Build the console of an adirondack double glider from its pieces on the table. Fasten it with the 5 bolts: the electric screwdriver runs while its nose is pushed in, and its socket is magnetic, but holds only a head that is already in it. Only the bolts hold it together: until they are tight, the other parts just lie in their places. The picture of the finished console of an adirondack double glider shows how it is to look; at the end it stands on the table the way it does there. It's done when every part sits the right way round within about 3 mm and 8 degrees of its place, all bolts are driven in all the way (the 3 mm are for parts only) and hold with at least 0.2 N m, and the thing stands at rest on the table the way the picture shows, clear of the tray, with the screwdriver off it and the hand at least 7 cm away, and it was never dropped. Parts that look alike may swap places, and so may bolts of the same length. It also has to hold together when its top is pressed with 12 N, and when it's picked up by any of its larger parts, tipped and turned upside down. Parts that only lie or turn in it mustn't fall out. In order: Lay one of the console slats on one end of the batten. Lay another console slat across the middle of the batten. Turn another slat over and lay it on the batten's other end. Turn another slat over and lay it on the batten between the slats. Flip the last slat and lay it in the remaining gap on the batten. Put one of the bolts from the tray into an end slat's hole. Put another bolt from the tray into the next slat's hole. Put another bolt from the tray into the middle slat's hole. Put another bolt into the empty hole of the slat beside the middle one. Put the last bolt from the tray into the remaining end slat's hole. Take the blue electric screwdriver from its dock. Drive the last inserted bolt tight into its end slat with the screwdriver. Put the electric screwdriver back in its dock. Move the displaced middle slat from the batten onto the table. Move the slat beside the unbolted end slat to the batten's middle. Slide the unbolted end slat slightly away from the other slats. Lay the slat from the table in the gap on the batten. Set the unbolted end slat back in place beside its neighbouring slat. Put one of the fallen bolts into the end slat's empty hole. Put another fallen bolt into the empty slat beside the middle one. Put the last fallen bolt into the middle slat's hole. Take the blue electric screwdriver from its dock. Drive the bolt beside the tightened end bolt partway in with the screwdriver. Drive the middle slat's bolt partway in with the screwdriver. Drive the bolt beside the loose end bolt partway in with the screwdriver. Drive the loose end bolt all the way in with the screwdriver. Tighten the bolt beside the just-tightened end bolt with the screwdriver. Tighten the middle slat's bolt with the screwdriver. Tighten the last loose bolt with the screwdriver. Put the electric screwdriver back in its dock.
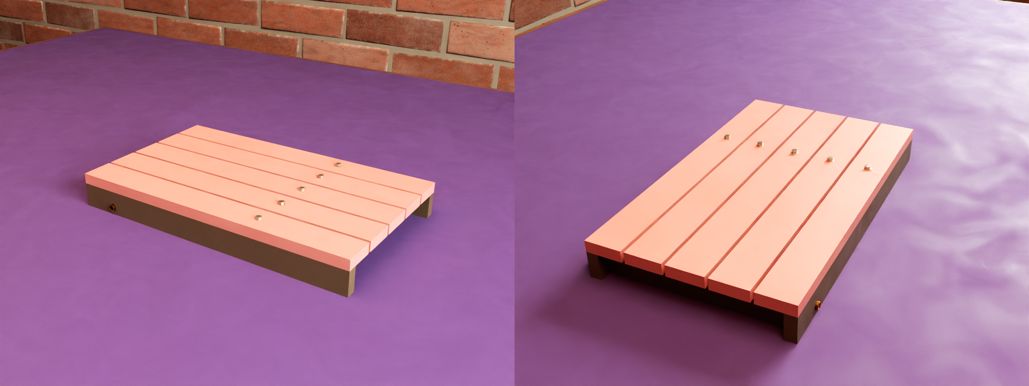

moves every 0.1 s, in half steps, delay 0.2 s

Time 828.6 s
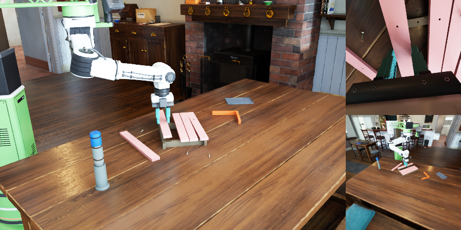C522 R481646593499600500599501514034e411567554

hold
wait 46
R499500499
R500502497
R500504497
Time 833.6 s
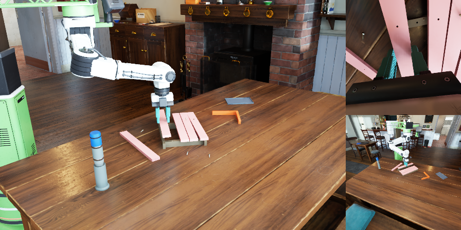C522 R481645593499600500599501512034e411567554

R500506497
R500506494
R500506494
R499508496
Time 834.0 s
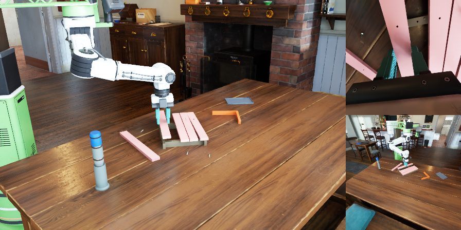C522 R481647592499600500599501512034e411567554

R500508497
R499508499
R500508500
R500508500
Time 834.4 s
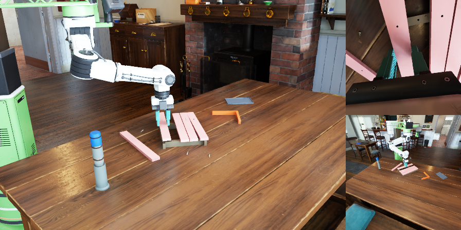C522 R481649592499600500599501512034e411568554

R500508500
R499506501
R499504501
R500504500
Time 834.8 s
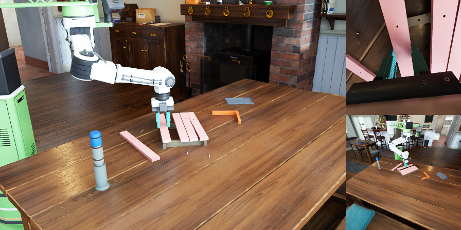C522 R481651592499600500599501512034e411569554

R500504500
R500498500
hold
hold
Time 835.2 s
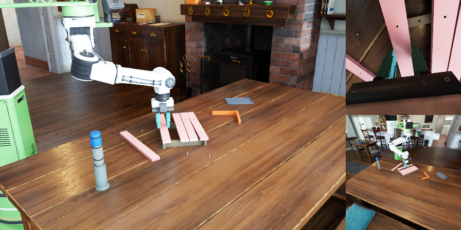C522 R481651592499600501599501512034e411570554

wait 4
R500500500500500500514
R500500500499500499508
hold
hold
hold
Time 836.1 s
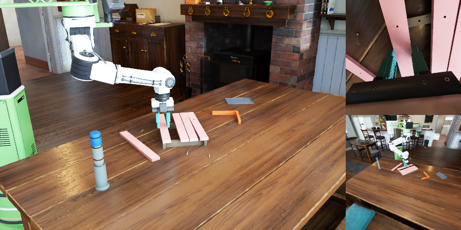C522 R481651592499600501599500512034e411570554

hold
hold
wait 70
R496498496500498500500
R491498490500496500500
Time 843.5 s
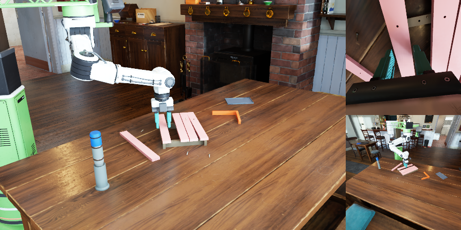C522 R481651592500600500599500512042e411570554

R480496481500492500505
R466492466500486500500
R449492449499478501500
R439490442499472501500
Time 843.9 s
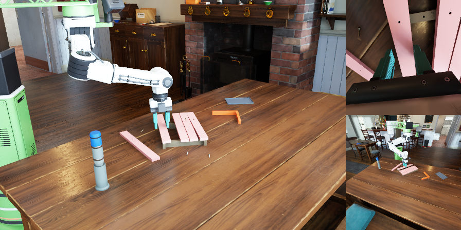C522 R478650589500600500599500517042e408569553

R432494437500470500500
R430498431501470501500
R434502436501472501500
R445502445500476500500
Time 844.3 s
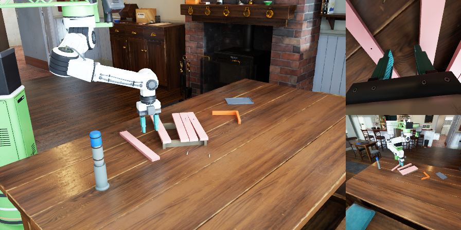C522 R465649576500600500593500536047e393564550

R458502460500480500500
R472502474500486500500e467500503
R482502486500492500500
R492500494
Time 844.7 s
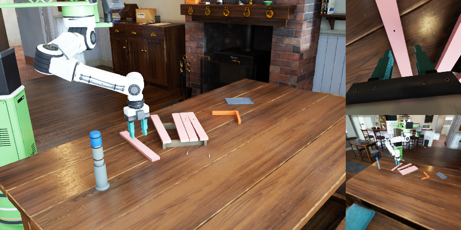C522 R454649565500600501586500551047e379562550

hold
hold
hold
hold
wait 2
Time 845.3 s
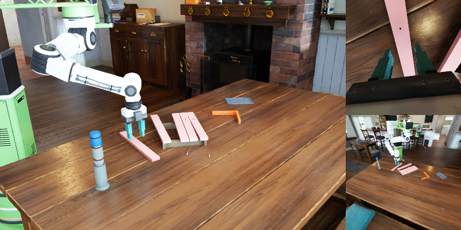C522 R453650564500600501585500553047e376562550

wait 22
R501504499
R503508494
R505516493
R506524492
R506528492
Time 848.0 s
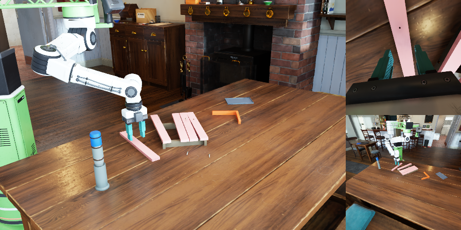C522 R453651563500600501585500553047e377563550

R503524494
R502518496
R501510499
hold
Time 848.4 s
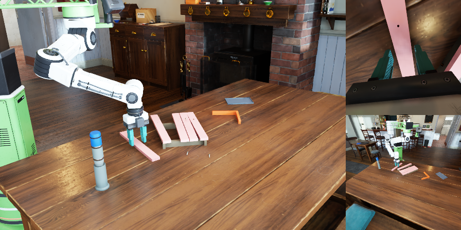C522 R454656562500600501585500553047e378566551

hold
R500500500499500501460
R500500500499500501460
R500500500500500500460
hold
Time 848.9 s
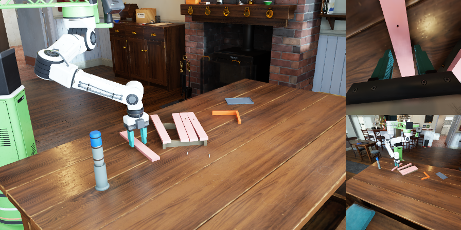C522 R454657562500600500585500553047e379567551

hold
R499498501500500500460
hold
hold
